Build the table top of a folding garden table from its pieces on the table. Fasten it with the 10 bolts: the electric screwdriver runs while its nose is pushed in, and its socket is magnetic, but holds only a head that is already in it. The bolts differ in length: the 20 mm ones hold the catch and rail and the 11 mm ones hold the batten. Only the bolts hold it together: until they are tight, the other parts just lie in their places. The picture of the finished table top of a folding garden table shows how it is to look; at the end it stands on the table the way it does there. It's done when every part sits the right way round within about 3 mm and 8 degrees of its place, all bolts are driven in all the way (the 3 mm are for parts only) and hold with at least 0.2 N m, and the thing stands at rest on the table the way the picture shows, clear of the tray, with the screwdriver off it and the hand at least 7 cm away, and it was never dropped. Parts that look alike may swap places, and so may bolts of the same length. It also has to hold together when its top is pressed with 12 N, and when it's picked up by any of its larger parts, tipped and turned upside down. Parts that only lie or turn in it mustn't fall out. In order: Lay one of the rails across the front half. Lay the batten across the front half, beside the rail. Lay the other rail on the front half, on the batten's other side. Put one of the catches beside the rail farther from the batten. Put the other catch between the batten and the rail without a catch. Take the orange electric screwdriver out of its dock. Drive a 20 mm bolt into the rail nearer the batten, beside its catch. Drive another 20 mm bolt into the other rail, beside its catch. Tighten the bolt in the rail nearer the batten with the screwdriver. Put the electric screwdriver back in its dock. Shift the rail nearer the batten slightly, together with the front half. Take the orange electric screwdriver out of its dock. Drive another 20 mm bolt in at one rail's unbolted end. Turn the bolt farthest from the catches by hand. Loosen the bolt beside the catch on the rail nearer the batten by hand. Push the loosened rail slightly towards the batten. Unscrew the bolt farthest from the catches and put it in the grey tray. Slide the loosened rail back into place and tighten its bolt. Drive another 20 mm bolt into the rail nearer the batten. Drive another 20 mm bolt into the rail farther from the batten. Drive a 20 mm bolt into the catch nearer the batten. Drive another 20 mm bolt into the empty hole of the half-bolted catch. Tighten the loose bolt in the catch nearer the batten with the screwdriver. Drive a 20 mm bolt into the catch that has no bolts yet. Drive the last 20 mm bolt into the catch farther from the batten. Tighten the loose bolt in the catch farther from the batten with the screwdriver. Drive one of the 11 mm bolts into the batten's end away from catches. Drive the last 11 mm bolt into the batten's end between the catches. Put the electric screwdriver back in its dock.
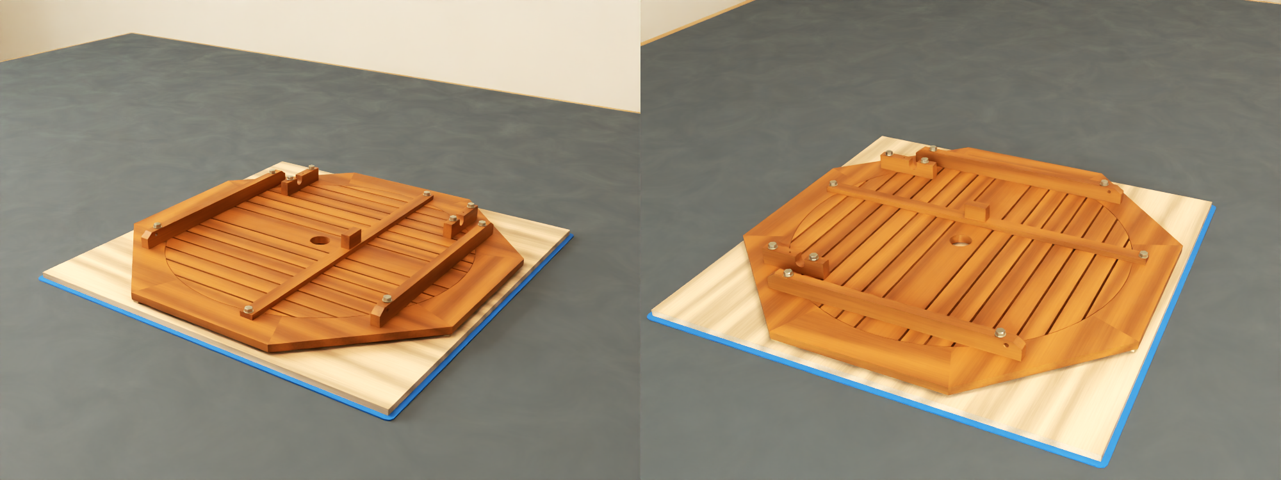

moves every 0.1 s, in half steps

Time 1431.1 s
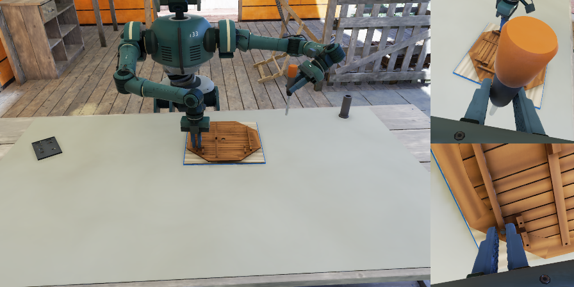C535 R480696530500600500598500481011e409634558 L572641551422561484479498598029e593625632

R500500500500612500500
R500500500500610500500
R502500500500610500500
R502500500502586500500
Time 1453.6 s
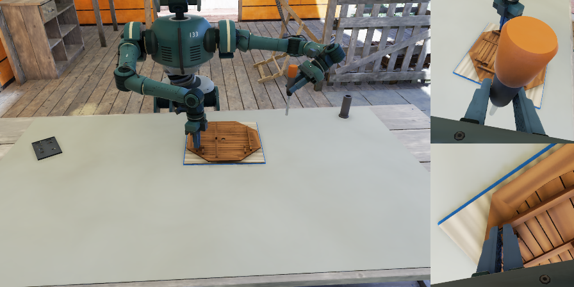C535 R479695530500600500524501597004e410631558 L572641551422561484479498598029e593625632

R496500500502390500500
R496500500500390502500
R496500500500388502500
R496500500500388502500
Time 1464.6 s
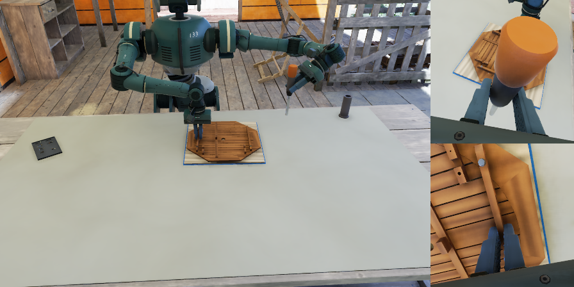C535 R479699550500600500400501504006e406630557 L572641551422561484479498598029e593625632

hold
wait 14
R498496500
R498494500
hold
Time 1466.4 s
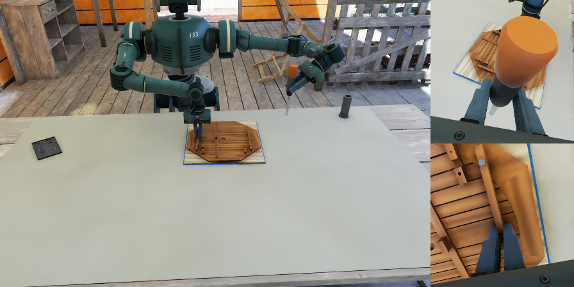C535 R479698550501600500400501504006e406630557 L572641551422561484479498598029e593625632

hold
hold
hold
hold
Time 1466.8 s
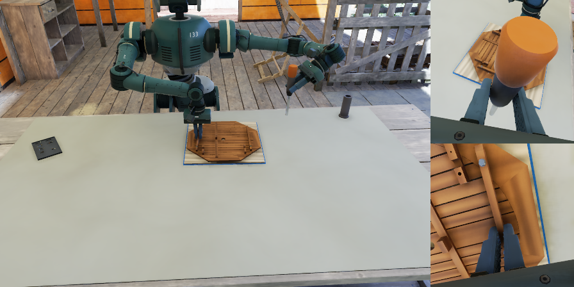C535 R479698550501600500400501504006e406630557 L572641551422561484479498598029e593625632

hold
hold
hold
R502498500498504500500
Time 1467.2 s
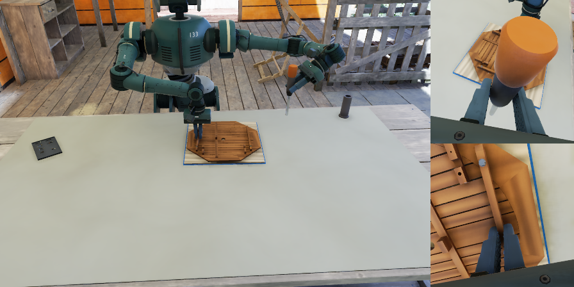C535 R479698550501600500400501504006e406630557 L572641551422561484479498598029e593625632

R506498500498508500500
R506498500500508500500
hold
hold
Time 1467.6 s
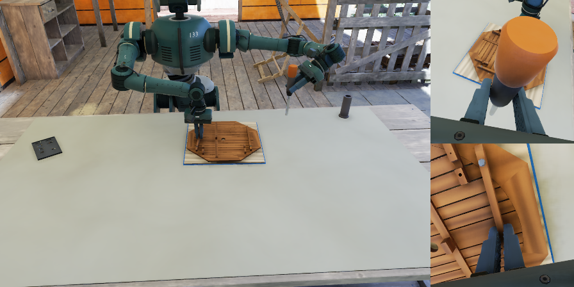C535 R480698550501600501400501509006e407630557 L572641551422561484479498598029e593625632

R500500500498500500500
hold
hold
hold
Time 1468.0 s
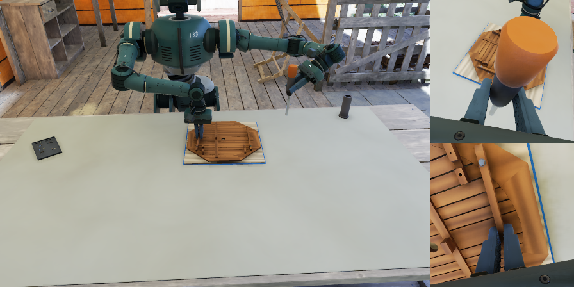C535 R480698550501600500400501509006e407630557 L572641551422561484479498598029e593625632

hold
R502498500500504500500
R508498498500514500500
R512498499498518500500
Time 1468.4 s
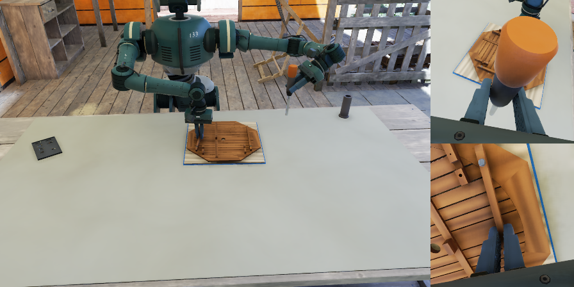C535 R481698550501600500401501513006e408631557 L572641551422561484479498598029e593625632

hold
hold
R500498500
hold
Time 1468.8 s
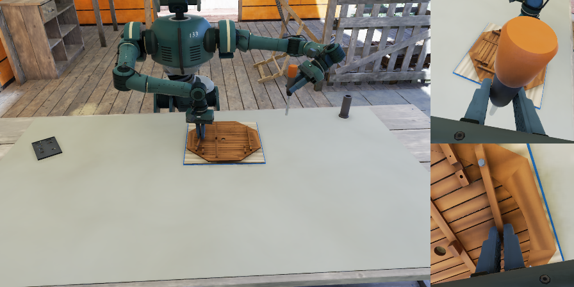C535 R482698550501600500402501517006e408631557 L572641551422561484479498598029e593625632

hold
hold
hold
hold
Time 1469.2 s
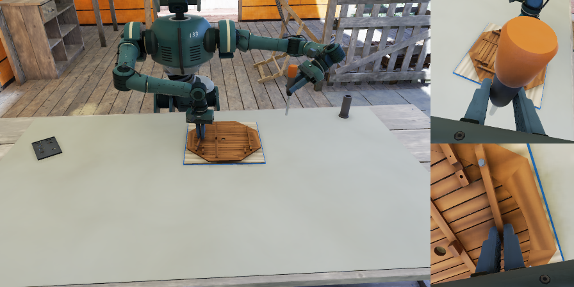C535 R482698550501600500402501517006e408631557 L572641551422561484479498598029e593625632

R500500500
R500502500
R500502500
hold
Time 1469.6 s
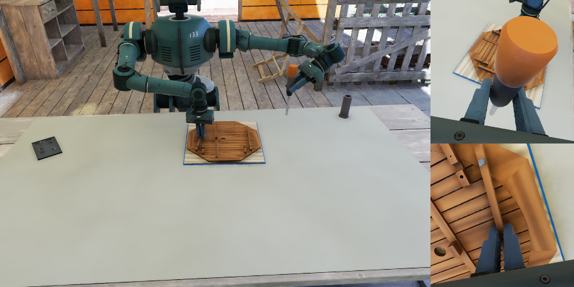C535 R482698550501600499402501517006e409631558 L572641551422561484479498598029e593625632

R500502500502500500514
R500500500502500500512
hold
hold
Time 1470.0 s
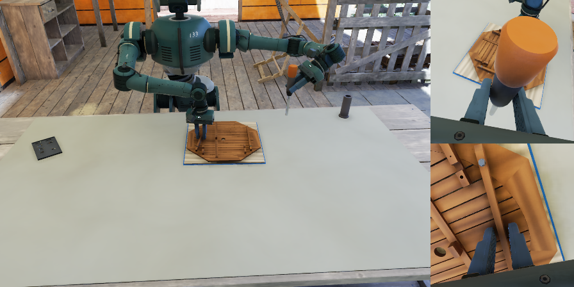C535 R482698550501600500402501518018e409631558 L572641551422561484479498598029e593625632

R500498500
R500492500
R500484500
R498476500
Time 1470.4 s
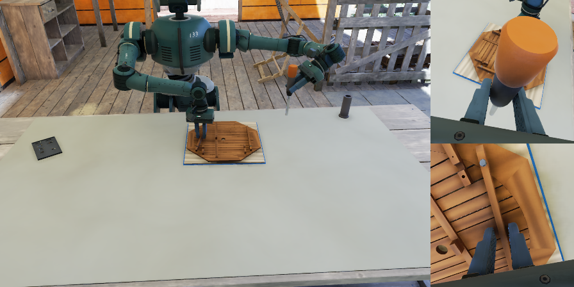C535 R482697550501600500402501517018e409630557 L572641551422561484479498598029e593625632

R498476500
R500480500
R500488500
hold
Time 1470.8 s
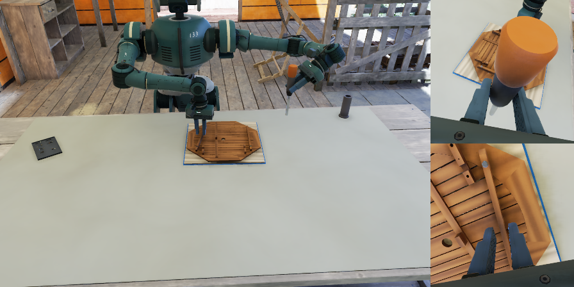C535 R482692550501600500402501518018e408628557 L572641551422561484479498598029e593625632

hold
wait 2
Re502492500
R500500502500500500494
R500498504500496500500
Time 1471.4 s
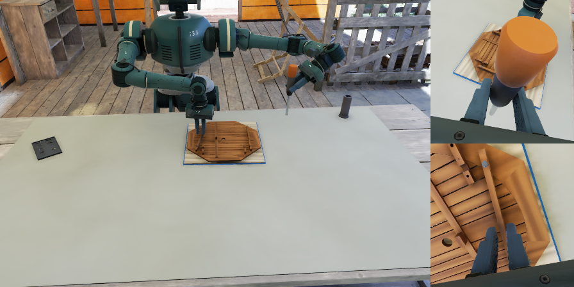C535 R482692550501600500401501517012e408627557 L572641551422561484479498598029e593624632

R500500508500490500500
R497498516500478500500
R495498526498466500500
R492498534498458500500
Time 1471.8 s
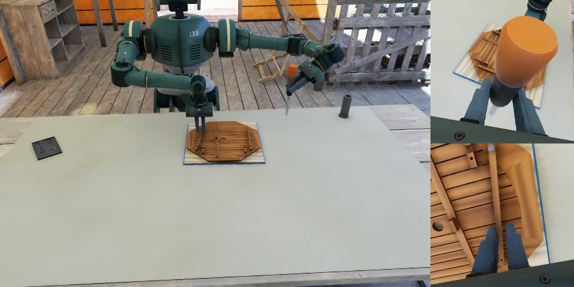C535 R481692554501600499400501497012e407626557 L572641551422561484479498598029e593624632

R492498536500452500500
R492500538500450500500
R490500540500450500500
R490500538500450502500
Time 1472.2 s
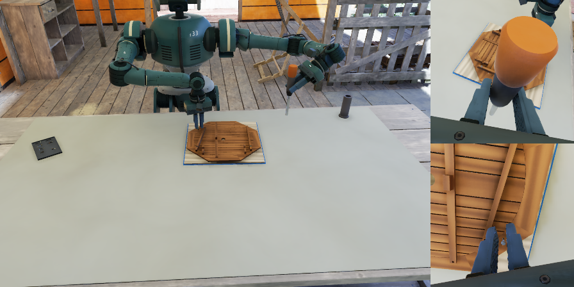C535 R480692562501600499408501461012e406625557 L572641551422561484479498598029e593624632

R492500536500454502500
R495504530500464500500
R497508520500474500500
R497508512500486500500
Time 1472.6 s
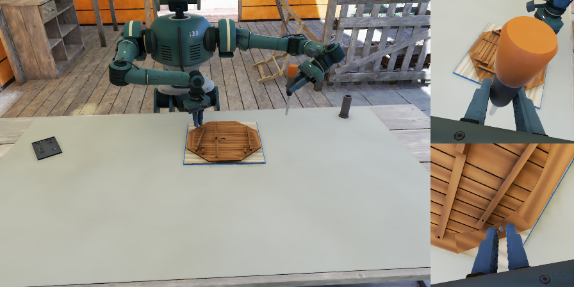C535 R479693568500600499421500439012e406625557 L572641551422561484479498598029e593624632

R500506506500494500500
R500504500
hold
hold
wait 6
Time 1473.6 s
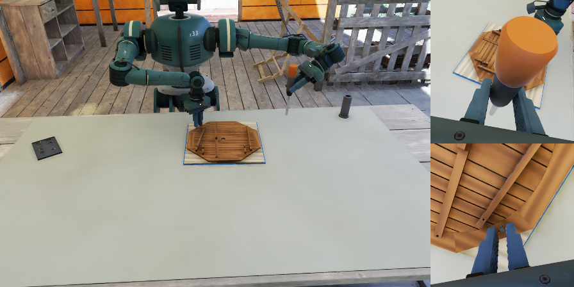C535 R479694568501600499421500438012e406625557 L572641551422561484479498598029e593624632

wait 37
R500502500
R500506500
R500508502
R500508502
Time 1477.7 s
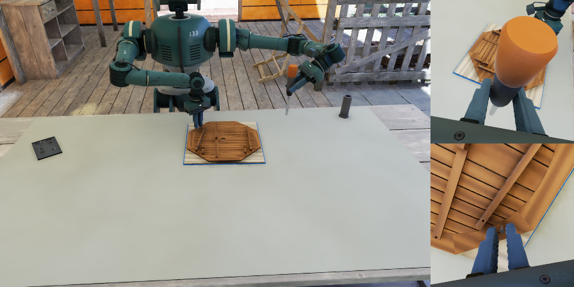C535 R479695568501600499422500438012e406626557 L572641551422561484479498598029e593624632

R498506502502500500500
R498506500
R500504500
R500504500
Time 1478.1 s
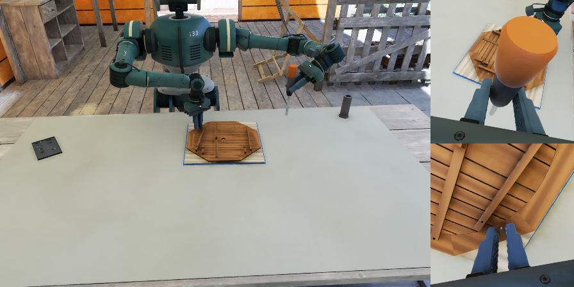C535 R479696568500600500422500438012e406627557 L572641551422561484479498598029e593624632

hold
hold
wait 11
R500500500500500500488
hold
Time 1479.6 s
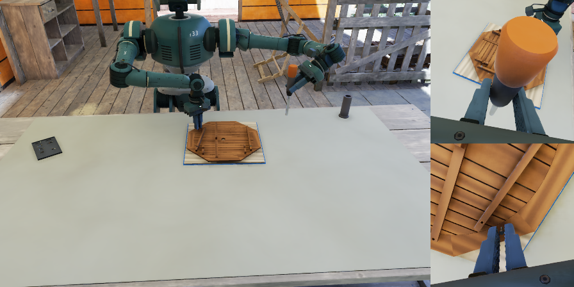C535 R479696568501600500422501438006e406627557 L572641551422561484479498598029e593624632

hold
hold
hold
hold
hold
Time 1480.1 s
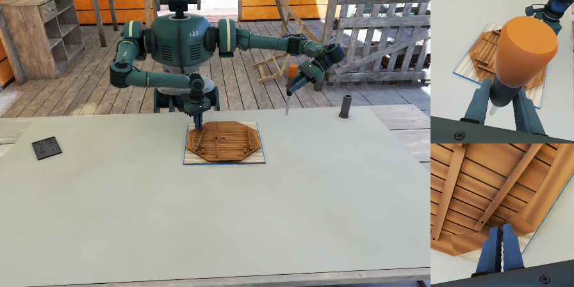C535 R479696568500600500422500438005e406627557 L572641551422561484479498598029e593624632

hold
hold
hold
hold
hold
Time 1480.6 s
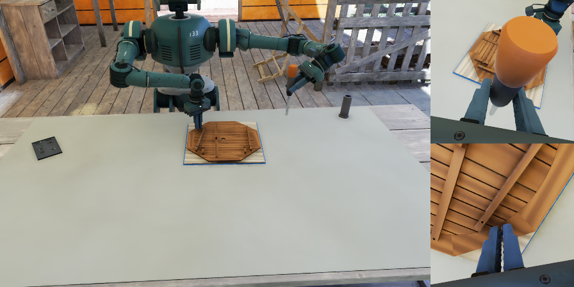C535 R479696568500600500422500438005e406627557 L572641551422561484479498598029e593624632

hold
hold
hold
R500500500500494500500
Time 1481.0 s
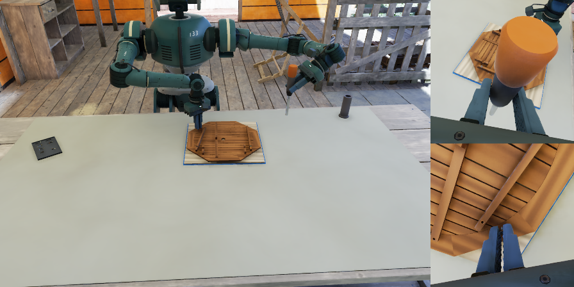C535 R479696568500600500422500438005e406627557 L572641551422561484479498598029e593624632

R500500500500488500500
R500500500500482500500
R498500500500480500500
R498500500500480500500
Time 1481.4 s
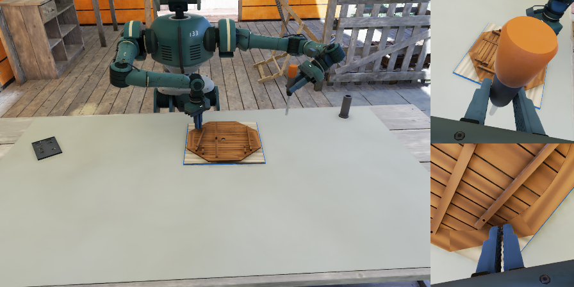C535 R479696568501600500430501428005e406627557 L572641551422561484479498598029e593624632

R498500500498482500500
R500500500498482500500
R500500500500482500500
R500500500500486500500
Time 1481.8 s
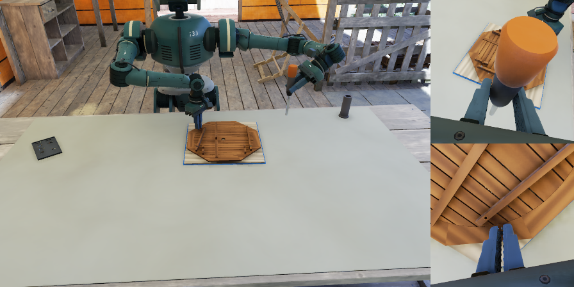C535 R479696568501600500440501420005e406626557 L572641551422561484479498598029e593624632

hold
hold
hold
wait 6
R500500500500498500500
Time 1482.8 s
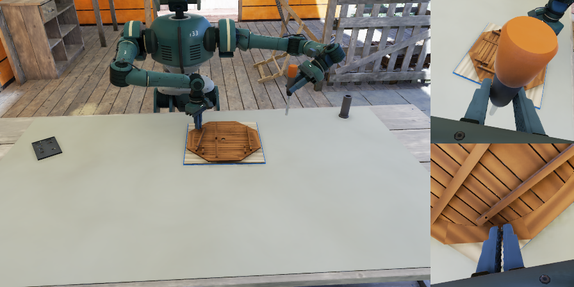C535 R479696568501600500442500419005e406626557 L572641551422561484479498598029e593624632

R500500500500492500500
R500500500500486500500
R500500500500482500500
R500500500500480500500
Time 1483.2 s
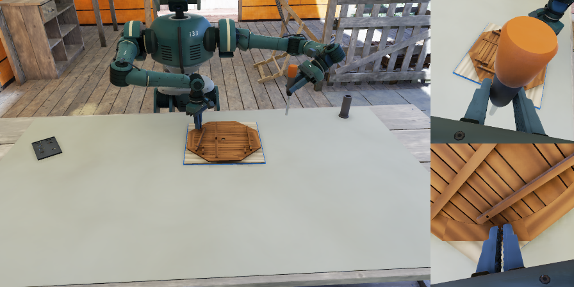C535 R479696568501600500449500414005e406626557 L572641551422561484479498598029e593624632

R500500500500482500500
R500500500500482500500
R500500500500482500500
R498500500500484500500
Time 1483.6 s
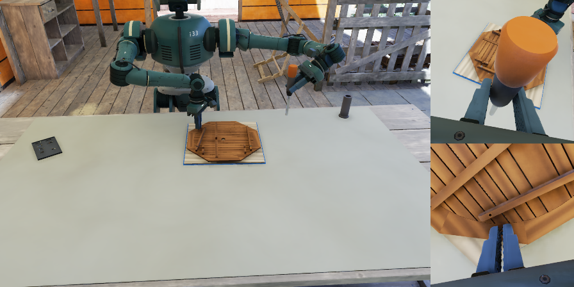C535 R479696568501600500462500407005e406625557 L572641551422561484479498598029e593624632

R498500500500490500500
hold
hold
hold
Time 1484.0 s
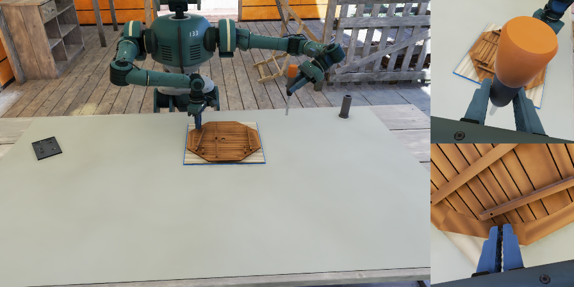C535 R479696568501600500467500406005e406625557 L572641551422561484479498598029e593624632

hold
hold
hold
hold
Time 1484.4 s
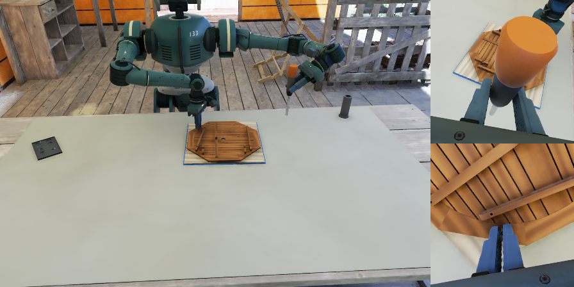C535 R479696568501600500467500406005e406625557 L572641551422561484479498598029e593624632

hold
hold
R498500500500500500515
R498500500500500500507
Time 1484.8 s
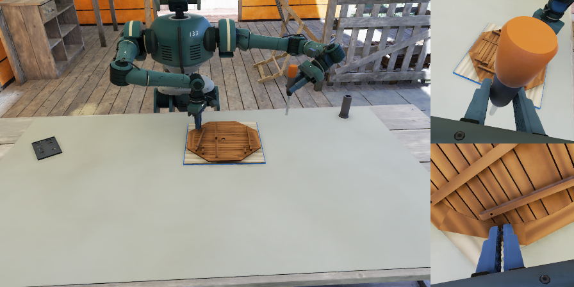C535 R479696568500600500467500406010e406625557 L572641551422561484479498598029e593624632

hold
hold
R502500502500526500500
R500500502500570500500
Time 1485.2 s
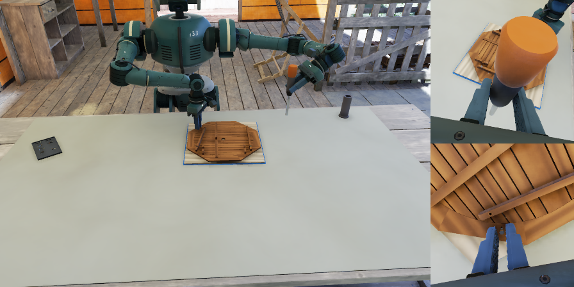C535 R479696568501600500460500409012e406625557 L572641551422561484479498598029e593624632

R500500500500600500500
R500500498500610500500
R500500500500612500500
R500500500500612500500
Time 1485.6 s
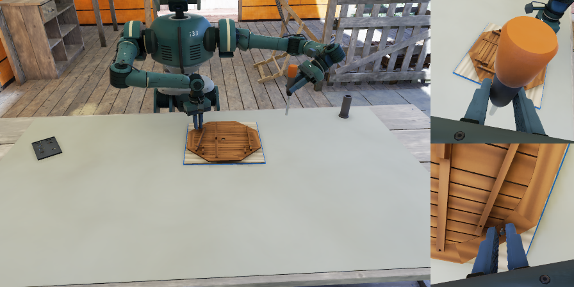C535 R478696568501600500407500464012e406628557 L572641551422561484479498598029e593624632

R500500500500612500500
R500500500500612500500
R500500500500610500500
R500500500500610500500
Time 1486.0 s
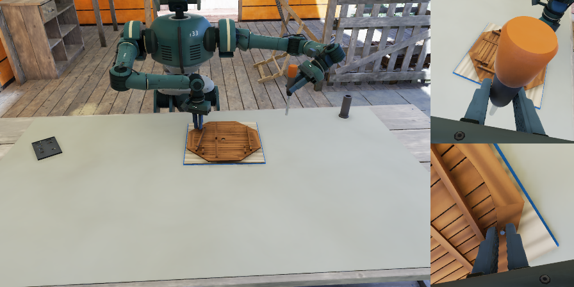C535 R478696569500600499411500546012e405631558 L572641551422561484479498598029e593624632

R500500500500612500500
R500500502500612500500
R500500500500610500500
R500500500500610500500
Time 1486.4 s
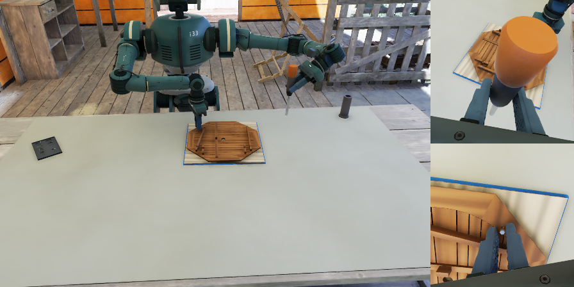C535 R479696569500600500474500597012e405635558 L572641551422561484479498598029e593624632

R498500500500612500500
R500500500500612500500
R500500500500610500500
R500500500500610500500
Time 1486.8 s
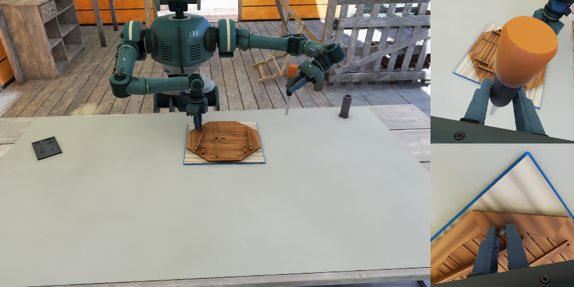C535 R479696569500600500555500584012e404639560 L572641551422561484479498598029e593624632

R500498500500612502500
R500498500500612502500
R500500500498610500500
R500502500498610500500
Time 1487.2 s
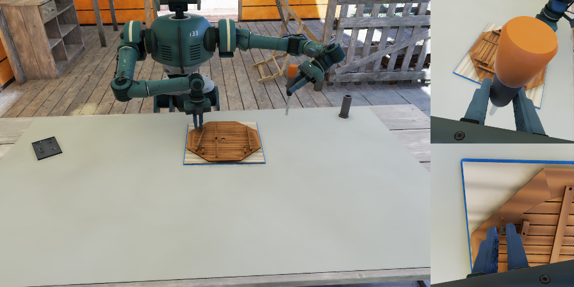C535 R480696569499600500599501515012e404644561 L572641551422561484479498598029e593624632

R500500500500612500500
R500500502500612500500
R500500502500586500500
R500500500500540500500
